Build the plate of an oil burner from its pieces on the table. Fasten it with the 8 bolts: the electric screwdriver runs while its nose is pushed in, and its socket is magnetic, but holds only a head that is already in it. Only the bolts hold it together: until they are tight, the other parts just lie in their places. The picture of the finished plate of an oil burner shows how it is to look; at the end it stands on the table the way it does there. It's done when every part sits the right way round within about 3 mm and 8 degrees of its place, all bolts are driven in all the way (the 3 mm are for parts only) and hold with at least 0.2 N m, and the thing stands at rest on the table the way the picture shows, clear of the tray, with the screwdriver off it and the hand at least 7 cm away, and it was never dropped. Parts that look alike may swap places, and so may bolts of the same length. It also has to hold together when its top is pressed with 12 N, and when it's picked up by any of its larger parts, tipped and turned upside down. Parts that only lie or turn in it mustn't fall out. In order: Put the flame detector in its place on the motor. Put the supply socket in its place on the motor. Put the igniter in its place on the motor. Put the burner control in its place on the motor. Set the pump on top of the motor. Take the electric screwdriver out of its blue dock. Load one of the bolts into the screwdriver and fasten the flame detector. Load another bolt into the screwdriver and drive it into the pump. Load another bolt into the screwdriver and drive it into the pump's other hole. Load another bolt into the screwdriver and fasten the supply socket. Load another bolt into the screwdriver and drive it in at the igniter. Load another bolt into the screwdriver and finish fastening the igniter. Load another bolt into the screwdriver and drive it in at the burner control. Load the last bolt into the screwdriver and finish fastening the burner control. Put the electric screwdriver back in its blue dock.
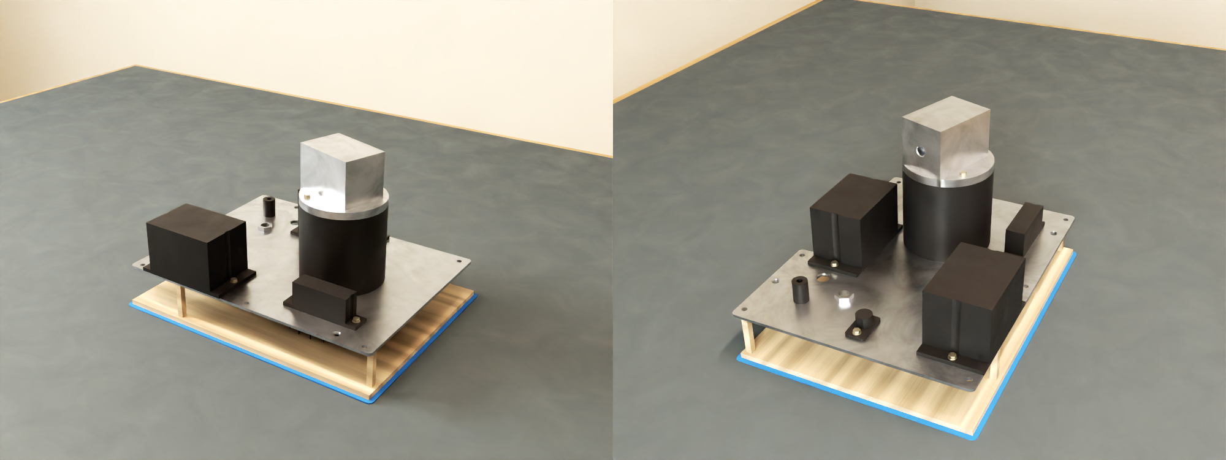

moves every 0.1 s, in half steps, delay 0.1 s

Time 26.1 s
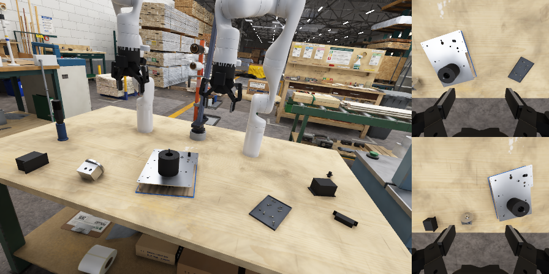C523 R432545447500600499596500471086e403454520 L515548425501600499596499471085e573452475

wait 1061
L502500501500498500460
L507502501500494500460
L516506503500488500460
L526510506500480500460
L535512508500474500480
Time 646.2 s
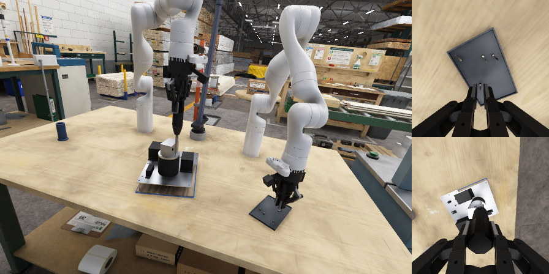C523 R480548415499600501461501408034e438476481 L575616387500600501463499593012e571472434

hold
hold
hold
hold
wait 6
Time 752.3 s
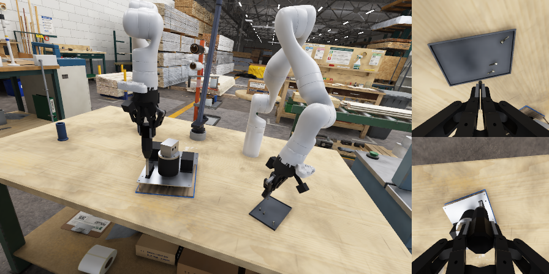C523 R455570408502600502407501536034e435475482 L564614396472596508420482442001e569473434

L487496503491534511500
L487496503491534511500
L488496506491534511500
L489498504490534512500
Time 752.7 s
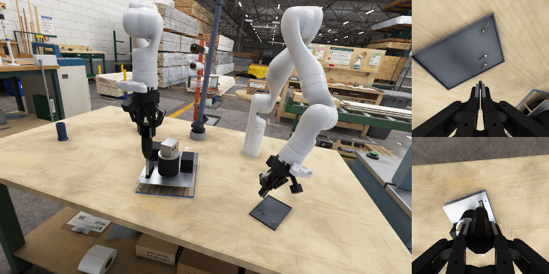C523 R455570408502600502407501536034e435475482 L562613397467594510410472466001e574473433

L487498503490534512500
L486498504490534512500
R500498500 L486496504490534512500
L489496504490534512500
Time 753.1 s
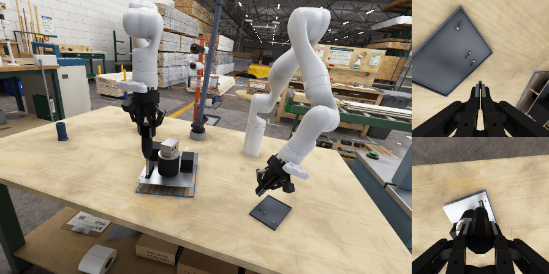C523 R455570408502600502407501536034e435475482 L559612398462592512408462493001e580473433

L487496503487534513500
L487496503487532513500
L486496504487532513500
L487498503487532513500
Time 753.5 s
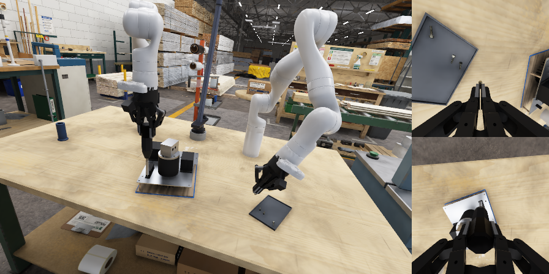C523 R455570408502600502407501536034e435475482 L556611398457589514413455520001e585474433

L486498504487532513500
L489498504486532514500
L489496504486532514500
L487496503484532513500
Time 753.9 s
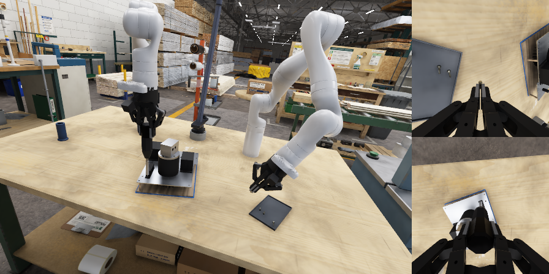C523 R455570408502600502407501536034e435475482 L553611399452586516426450545001e591476432

L486496504484530513500
L486498504484530513500
L487496503483530515500
L487496503483530515500
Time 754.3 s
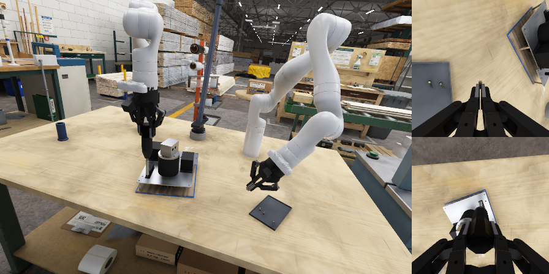C523 R455570408502600502407501536034e435475482 L549610400447583517444451567001e597477432

L489496504483530515500
L486496504483530515500
L487496503482530513500
L487498503482530513500
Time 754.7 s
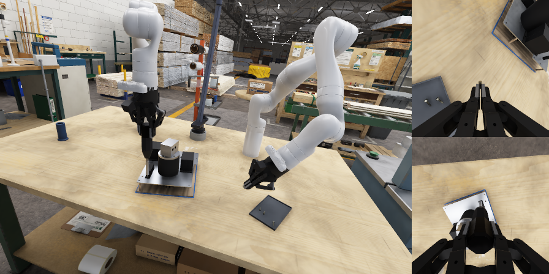C523 R455570408502600502407501536034e435475482 L546609401443580519467457584001e603480431

L487498503482528513500
L487496503482528516500
L489496504482528516500
L489496504480528515500
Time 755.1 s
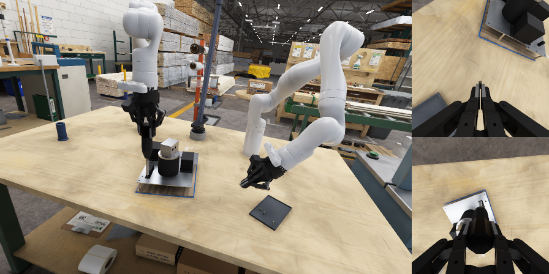C523 R455570408502600502407501536034e435475482 L544608401439576520490467594001e609483430

L486496504479528514500
L486498504480526515500
L488498506479526516500e524518496
L489498504480524515500
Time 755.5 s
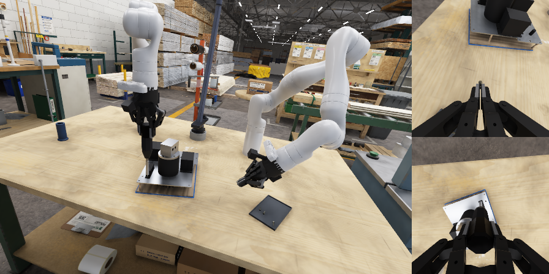C523 R455570408502600502407501536034e435475482 L541607402435573521513483598001e615487430

L489496504482522513500
L492496501484518510500
L494498501488512508500
L493500502493508505500
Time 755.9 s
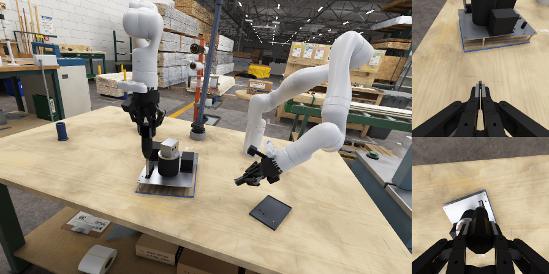C523 R455570408502600502407501536034e435475482 L539607403432570522527496596001e619490429

L497500500496506502500
L500498500
hold
hold
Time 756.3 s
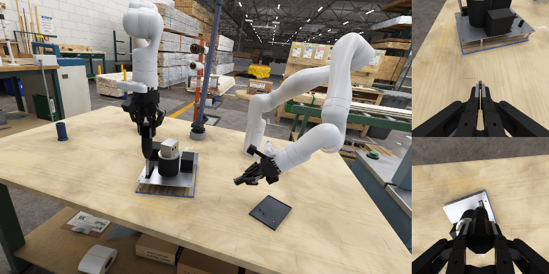C523 R455570408502600502407501536034e435475482 L539606403432570522530498595001e619490429

L500500500
hold
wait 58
R500502500
R500506500
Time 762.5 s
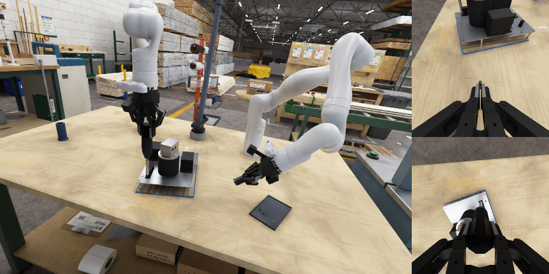C523 R456570408502600502407501536034e435475482 L539606403432570522530498595001e619490429

R499510502
R500512503
R500512503
R500514503
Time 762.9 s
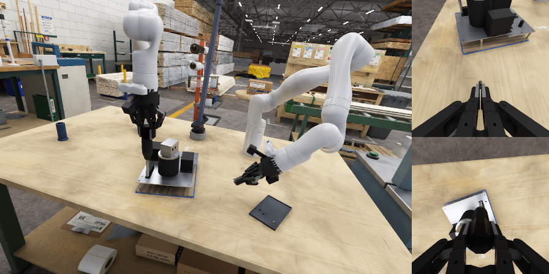C523 R456571408502600502407501536034e435475482 L539606403432570522530498595001e619490429

R499514502
hold
R499512502
hold
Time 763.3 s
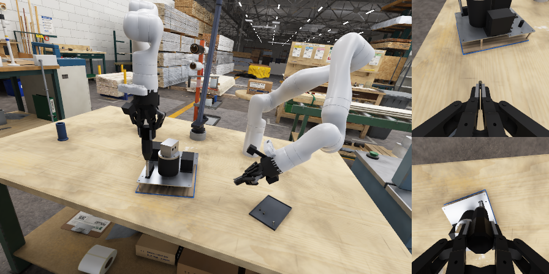C523 R456572408502600502407501536034e435475482 L539606403432570522530498595001e619490429

hold
hold
R499512502
hold
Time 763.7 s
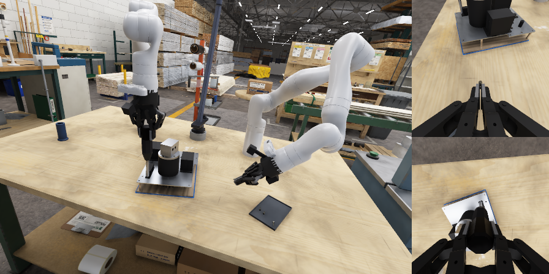C523 R456572408502600502407501536034e435475482 L539606403432570522530498595001e619490429

hold
R499512502
hold
R500512503
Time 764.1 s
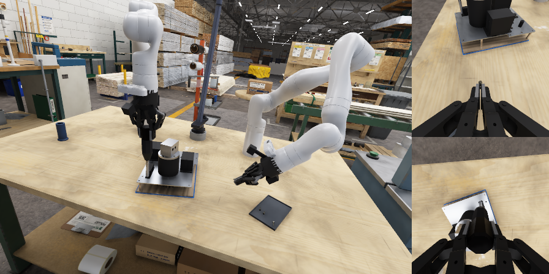C523 R455572408502600502407501536034e435475482 L539606403432570522530498595001e619490429

hold
R499512502
hold
R499514502
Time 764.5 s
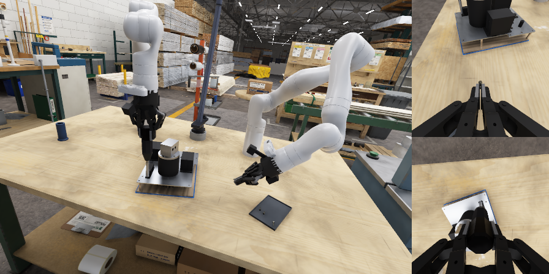C523 R455572408502600502407501536034e435475482 L539606403432570522530498595001e619490429

hold
hold
hold
hold
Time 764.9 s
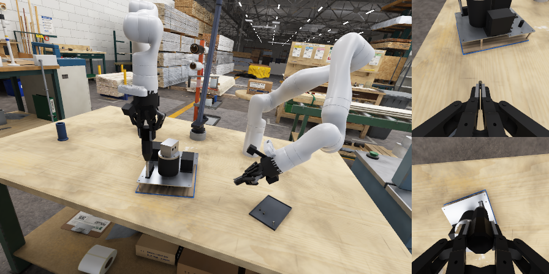C523 R456572409502600502407501536034e435475482 L539606403432570522530498595001e619490429

hold
hold
R499512502
hold
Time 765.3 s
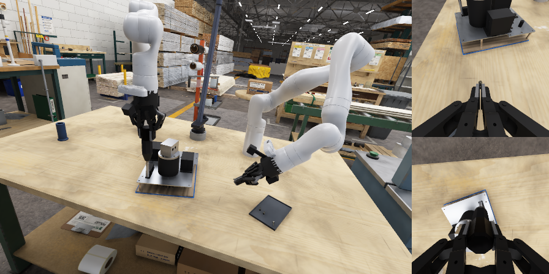C523 R456573408502600502407501536034e435475482 L539606403432570522530498595001e619490429

hold
R499514502
hold
hold
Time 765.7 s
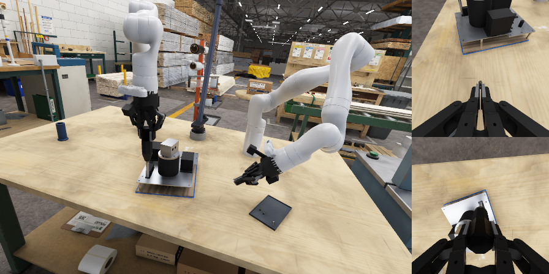C523 R455573408502600502407501536034e435475482 L539606403432570522530498595001e619490429

hold
hold
hold
R499512502
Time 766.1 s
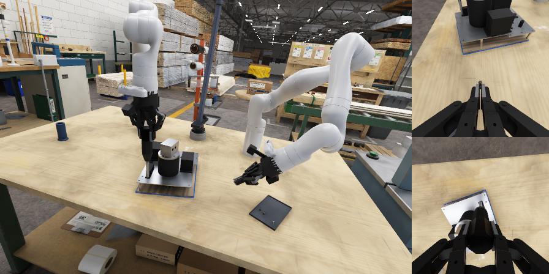C523 R455573408502600502407501536034e435475482 L539606403432570522530498595001e619490429

hold
hold
hold
hold
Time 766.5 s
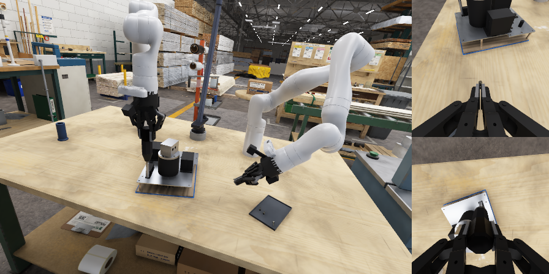C523 R455573408502600502407501536034e435475482 L539606403432570522530498595001e619490429

hold
hold
hold
hold
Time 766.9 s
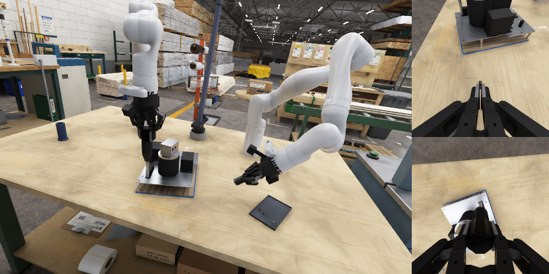C523 R456573408502600502407501536034e435475482 L539606403432570522530498595001e619490429

R499508502
R499504502
R500500500
R500500500
R500500500
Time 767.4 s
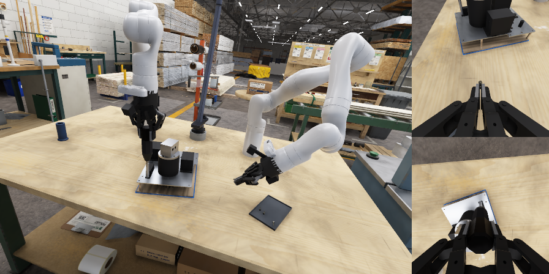C523 R456572408502600502407501536034e435475482 L539606403432570522530498595001e619490429

hold
hold
hold
hold
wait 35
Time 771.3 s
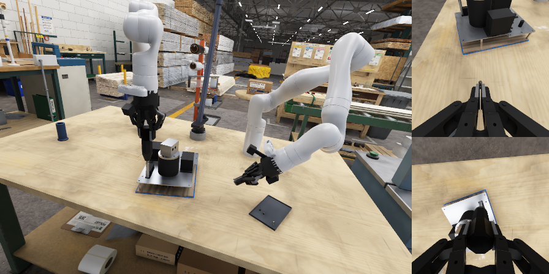C523 R456572408502600502407501536034e435475482 L539606403432570522530498595001e619490429

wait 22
R500492500
R500482500
R500456497
R500430490
